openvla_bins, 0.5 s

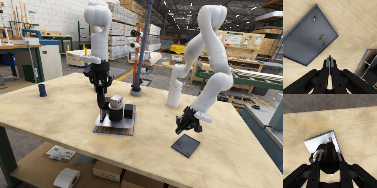R -197 -25 679, -9 91 40, -93 -22 29, 34. L 199 187 728, -45 77 44, -89 -35 -30, 2. Camera 501, 10 -91 -39

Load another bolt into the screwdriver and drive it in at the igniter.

128 128 128 128 128 128 72 118 123 129 97 177 173 0
